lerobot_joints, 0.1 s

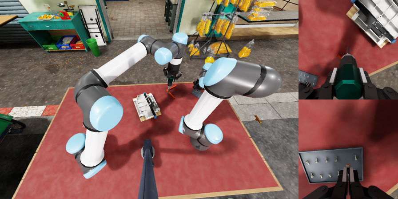R joints -27 9 125 138 94 29, 530 -529 77, 4 -9 -100, 83 55 -2, 2. L joints 48 32 51 83 90 18, 439 -200 326, -1 -1 -100, 50 87 -1, 33. Camera -89 -5 852, 56 -4 -83, -6 -100 0
{"right_j1.pos": -27.3, "right_j2.pos": 9.3, "right_j3.pos": 125.0, "right_j4.pos": 138.5, "right_j5.pos": 93.9, "right_j6.pos": 28.9, "right_grip.pos": 2, "left_j1.pos": 47.8, "left_j2.pos": 32.2, "left_j3.pos": 51.3, "left_j4.pos": 83.1, "left_j5.pos": 89.8, "left_j6.pos": 18.0, "left_grip.pos": 39}

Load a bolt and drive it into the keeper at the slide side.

{"right_j1.pos": -24.4, "right_j2.pos": 9.6, "right_j3.pos": 120.0, "right_j4.pos": 125.3, "right_j5.pos": 92.6, "right_j6.pos": 29.0, "right_grip.pos": 0, "left_j1.pos": 47.8, "left_j2.pos": 32.2, "left_j3.pos": 51.2, "left_j4.pos": 83.0, "left_j5.pos": 89.8, "left_j6.pos": 17.9, "left_grip.pos": 0}
